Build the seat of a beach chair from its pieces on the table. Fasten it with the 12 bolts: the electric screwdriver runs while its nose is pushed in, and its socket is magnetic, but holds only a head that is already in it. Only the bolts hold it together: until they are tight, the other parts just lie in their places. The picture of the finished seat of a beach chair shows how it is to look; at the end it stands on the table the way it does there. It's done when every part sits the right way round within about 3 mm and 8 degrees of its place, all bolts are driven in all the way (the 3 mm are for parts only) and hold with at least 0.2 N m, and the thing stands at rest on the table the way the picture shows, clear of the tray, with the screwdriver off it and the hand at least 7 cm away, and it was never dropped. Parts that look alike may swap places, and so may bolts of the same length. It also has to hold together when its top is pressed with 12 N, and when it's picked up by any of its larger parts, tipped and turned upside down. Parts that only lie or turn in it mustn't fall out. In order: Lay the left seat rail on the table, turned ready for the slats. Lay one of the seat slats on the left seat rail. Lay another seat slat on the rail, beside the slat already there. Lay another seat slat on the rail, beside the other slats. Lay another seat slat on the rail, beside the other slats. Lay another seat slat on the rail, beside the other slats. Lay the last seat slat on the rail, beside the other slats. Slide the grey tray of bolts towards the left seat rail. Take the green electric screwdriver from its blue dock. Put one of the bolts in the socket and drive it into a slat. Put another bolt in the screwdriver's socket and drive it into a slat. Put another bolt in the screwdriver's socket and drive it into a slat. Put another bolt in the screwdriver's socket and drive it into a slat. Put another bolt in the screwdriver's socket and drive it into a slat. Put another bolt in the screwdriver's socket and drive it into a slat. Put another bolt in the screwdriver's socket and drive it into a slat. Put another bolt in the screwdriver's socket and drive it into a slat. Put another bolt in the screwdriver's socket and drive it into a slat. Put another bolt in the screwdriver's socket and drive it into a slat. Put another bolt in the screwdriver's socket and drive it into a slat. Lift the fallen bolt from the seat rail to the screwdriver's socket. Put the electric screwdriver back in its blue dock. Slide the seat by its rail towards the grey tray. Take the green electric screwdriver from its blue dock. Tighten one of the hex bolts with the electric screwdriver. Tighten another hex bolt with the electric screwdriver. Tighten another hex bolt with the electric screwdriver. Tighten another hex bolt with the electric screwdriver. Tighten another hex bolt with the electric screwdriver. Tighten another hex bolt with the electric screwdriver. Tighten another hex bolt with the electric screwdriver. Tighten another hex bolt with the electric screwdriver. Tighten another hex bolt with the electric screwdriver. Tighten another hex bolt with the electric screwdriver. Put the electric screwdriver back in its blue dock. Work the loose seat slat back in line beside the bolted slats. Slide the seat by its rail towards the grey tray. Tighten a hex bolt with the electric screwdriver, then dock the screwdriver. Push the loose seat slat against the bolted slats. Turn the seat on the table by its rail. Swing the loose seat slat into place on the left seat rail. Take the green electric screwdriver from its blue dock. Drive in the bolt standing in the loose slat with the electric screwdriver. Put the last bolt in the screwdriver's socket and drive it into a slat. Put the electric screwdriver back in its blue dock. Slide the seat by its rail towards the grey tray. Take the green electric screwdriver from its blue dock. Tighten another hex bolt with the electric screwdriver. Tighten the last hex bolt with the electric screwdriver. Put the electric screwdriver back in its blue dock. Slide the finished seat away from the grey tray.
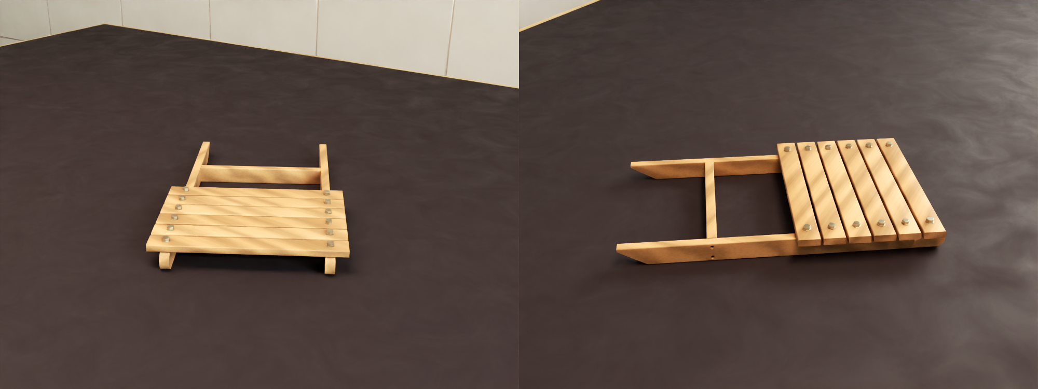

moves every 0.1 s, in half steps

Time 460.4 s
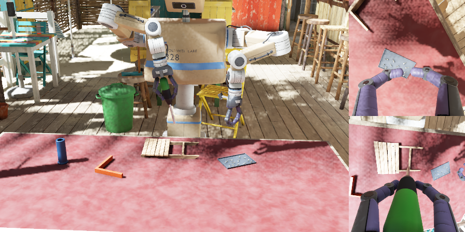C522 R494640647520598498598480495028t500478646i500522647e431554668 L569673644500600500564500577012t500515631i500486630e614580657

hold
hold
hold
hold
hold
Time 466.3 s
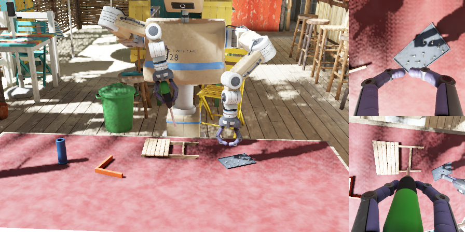C522 R495643646520598498598480495028t500478646i500522647e432557666 L562693626500600501592501462005t500512630i500490630e596587651

L490546483498568501500e474550499
L492538486498550501500
L492532491497530499500
L495524491497514499500
L496512498
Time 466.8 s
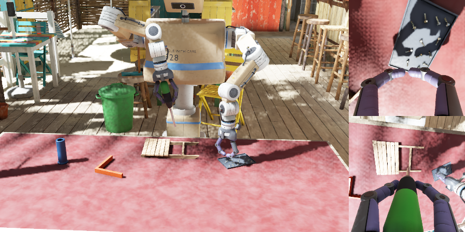C522 R495643646520598498598480495028t500478646i500522647e432557666 L560703622500600500570500429005t500511630i500490631e590596651

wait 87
Ri500459475
hold
hold
hold
hold
hold
hold
hold
hold
hold
hold
hold
hold
hold
hold
hold
hold
hold
L501500502500502500500
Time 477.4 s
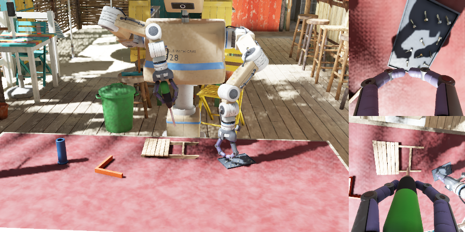C522 R495643646520598498598480495028t500477646i500522646e432557666 L560704622500600500570500429005t500511630i500490631e590597651

L502512503500506500500
L502520503500508500500
L502520503500508500500e494528506
L502514503
hold
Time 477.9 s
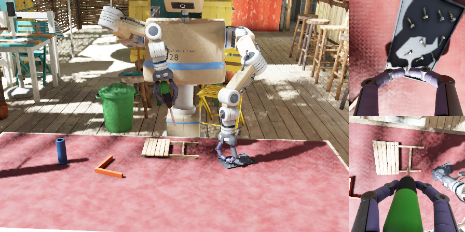C522 R495643646520598498598480495028t500477646i500522646e432557666 L560709622500600501566501425005t500511630i500490631e589601652

hold
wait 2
L499498503
L499500503
L499502503
L499504503
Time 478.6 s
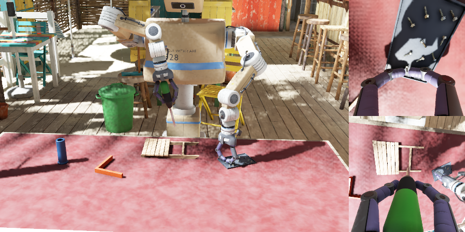C522 R495643646520598498598480495028t500477646i500522646e432557666 L560709622500600500566500425005t500511630i500490631e589602652

L499504503
L501502502
L501502502
hold
hold
